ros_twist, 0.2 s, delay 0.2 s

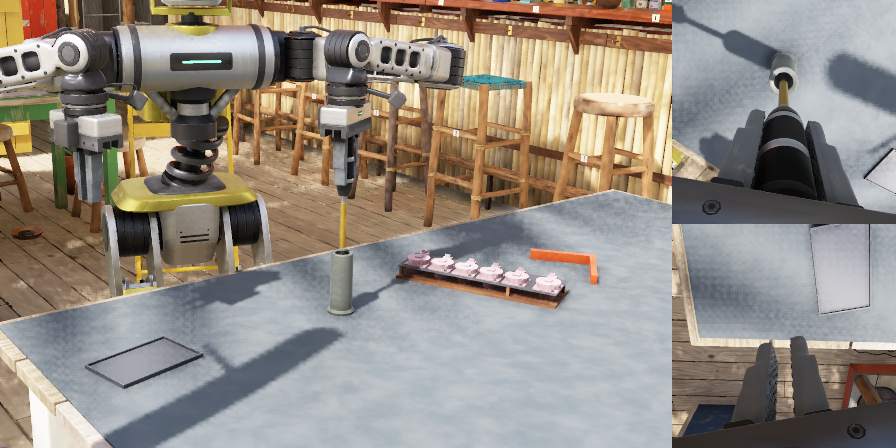R 419 -251 248, 0 0 -100, 87 50 0, 12. L 415 166 245, 1 1 -100, 70 -71 0, 30. Base. Camera 1734 -404 589, -88 37 -29, 38 92 2

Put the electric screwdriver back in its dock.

right_twist: {linear: {x: 0.000, y: 0.000, z: 0.000}, angular: {x: 0.00, y: 0.00, z: 0.00}}
right_gripper: {position: 0.012}
left_twist: {linear: {x: -0.003, y: -0.002, z: -0.144}, angular: {x: 0.00, y: 0.00, z: 0.00}}
left_gripper: {position: 0.000}
cmd_vel: {linear: {x: 0.000, y: 0.000}, angular: {z: 0.00}}
